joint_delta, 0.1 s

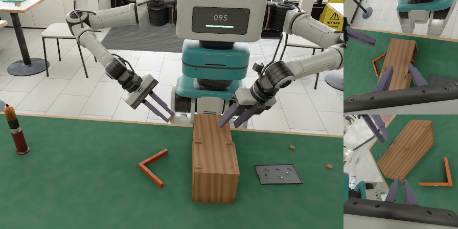R joints 63 78 -84 121 -65 49 -9, 345 -166 155, 0 70 -71, 57 -58 -58, 20. L joints 87 35 -91 93 -66 75 -102, 421 49 197, -26 -41 -87, -44 86 -27, 55. Torso joints 387. Base. Camera 1275 -68 813, -82 -8 -57, -10 99 1

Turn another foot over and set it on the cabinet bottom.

R462452531478587450324491 L454547533494576479502529 B500500500
